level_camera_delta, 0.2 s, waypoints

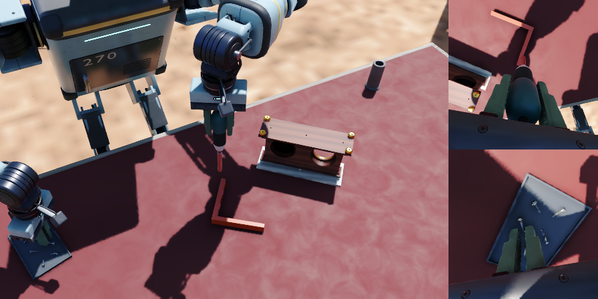R -422 937 559, -1 100 0, -19 0 -98, 8. L -8 697 687, 1 100 -1, -100 1 6, 34. Base. Camera 1727, 0 74 67, 100 0 0

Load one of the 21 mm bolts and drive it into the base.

R503504500500500500501 L500499500500500500466 B500500500
